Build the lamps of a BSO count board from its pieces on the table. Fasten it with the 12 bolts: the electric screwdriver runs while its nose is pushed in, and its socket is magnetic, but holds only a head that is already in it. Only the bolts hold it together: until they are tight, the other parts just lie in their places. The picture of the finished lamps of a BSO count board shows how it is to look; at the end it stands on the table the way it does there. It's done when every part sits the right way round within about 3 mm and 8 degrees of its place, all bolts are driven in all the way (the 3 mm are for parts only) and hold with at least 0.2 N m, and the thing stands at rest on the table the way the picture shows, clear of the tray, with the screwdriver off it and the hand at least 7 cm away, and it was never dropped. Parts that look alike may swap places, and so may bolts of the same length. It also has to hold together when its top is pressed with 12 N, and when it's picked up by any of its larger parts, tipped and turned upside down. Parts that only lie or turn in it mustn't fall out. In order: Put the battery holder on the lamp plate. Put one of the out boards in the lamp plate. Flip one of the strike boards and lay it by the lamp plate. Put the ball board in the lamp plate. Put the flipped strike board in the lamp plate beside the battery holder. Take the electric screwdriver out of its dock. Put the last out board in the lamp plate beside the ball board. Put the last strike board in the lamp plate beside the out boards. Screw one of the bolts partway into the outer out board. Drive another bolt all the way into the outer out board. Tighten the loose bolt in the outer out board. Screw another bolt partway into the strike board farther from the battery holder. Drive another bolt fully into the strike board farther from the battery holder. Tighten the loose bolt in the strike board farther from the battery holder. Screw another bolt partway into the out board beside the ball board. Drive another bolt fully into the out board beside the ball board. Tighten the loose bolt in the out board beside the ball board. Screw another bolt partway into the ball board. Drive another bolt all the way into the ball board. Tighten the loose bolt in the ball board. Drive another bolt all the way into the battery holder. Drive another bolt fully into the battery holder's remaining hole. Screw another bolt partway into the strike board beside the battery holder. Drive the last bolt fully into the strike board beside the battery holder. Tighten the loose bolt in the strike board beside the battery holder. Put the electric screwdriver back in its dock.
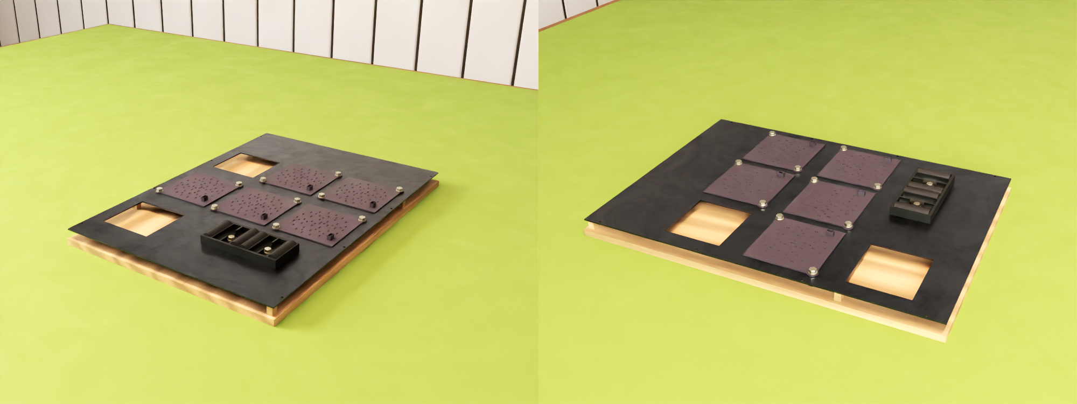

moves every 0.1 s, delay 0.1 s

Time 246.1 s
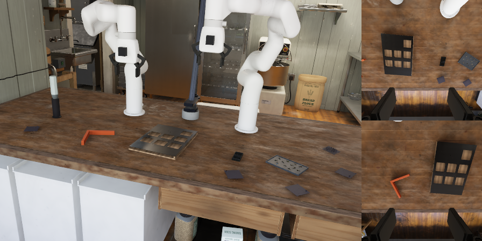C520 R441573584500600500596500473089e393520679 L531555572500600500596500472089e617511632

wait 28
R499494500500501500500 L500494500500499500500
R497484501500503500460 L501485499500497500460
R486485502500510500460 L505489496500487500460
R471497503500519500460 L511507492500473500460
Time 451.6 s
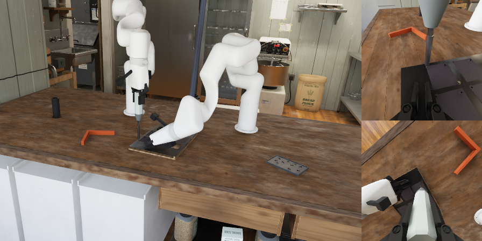C520 R455596569500600500435500576034e435508670 L468640556430554546555500583012e560534587

hold
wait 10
R500498500
R500497500
R500497500
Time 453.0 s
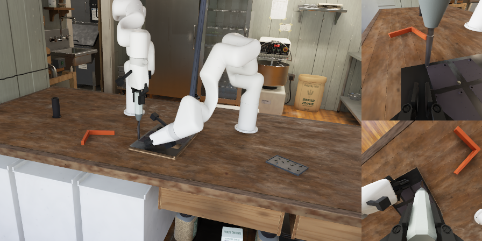C520 R455596569500600500435500576034e435508671 L468640556430554546555500583012e560534587

hold
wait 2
R500499499
hold
R501500500
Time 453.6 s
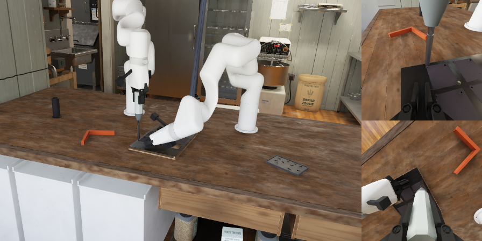C520 R455596569500600500435500576034e435508671 L468640556430554546555500583012e560534587

hold
R500500501
hold
R499499500
hold
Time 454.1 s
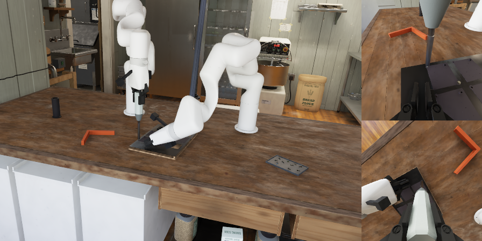C520 R455596569500600500434500576034e435508671 L468640556430554546555500583012e560534587

hold
hold
hold
R500500500
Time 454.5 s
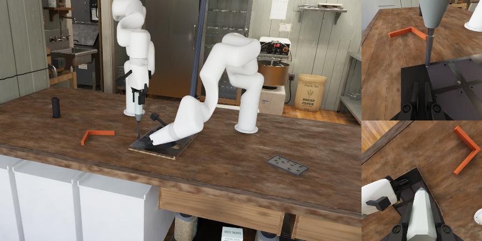C520 R455596569500600500435500576034e435508671 L468640556430554546555500583012e560534587

hold
hold
hold
hold
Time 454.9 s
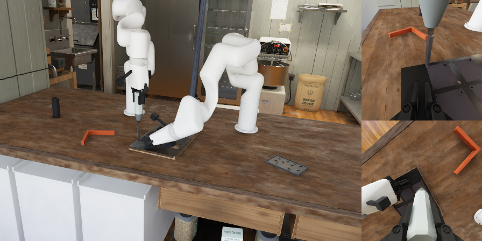C520 R455596569500600500435500576034e435508671 L468640556430554546555500583012e560534587

hold
hold
hold
hold
